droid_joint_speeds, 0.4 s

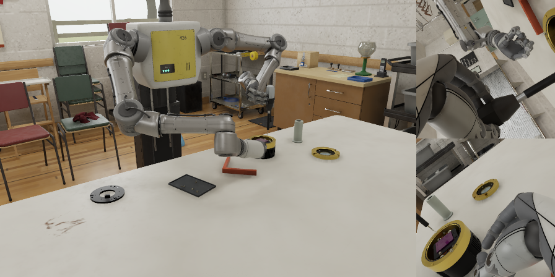R joints 49 25 -56 79 113 -52 7, 545 101 80, -72 54 -44, 63 77 -10, 0, tips 18 40 123, 19 62 124, 7 47 80, -11 43 71. L joints 10 86 -65 137 -74 -45 42, 448 268 232, 98 18 -11, -18 98 1, 27, tips 15 -29 134, 25 -72 135, 7 -72 135, -11 -72 131. Torso joints 735. Base. Camera 1480 -739 583, -78 52 -35, 56 83 -2

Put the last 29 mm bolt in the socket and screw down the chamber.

[0.00, 0.00, 0.00, 0.00, 0.00, 0.00, 0.00, 1.00, 0.000, 0.000, 0.000, 0.000, 0.000, 0.000, 0.000, 0.000, 0.000, 0.000, 0.000, 0.000, -0.01, -0.01, 0.00, -0.01, -0.02, 0.00, 0.01, 0.88, -0.002, 0.000, 0.000, 0.000, 0.000, 0.000, 0.000, 0.000, 0.000, 0.000, -0.004, 0.001, 0.000, 0.000, 0.000, 0.000]
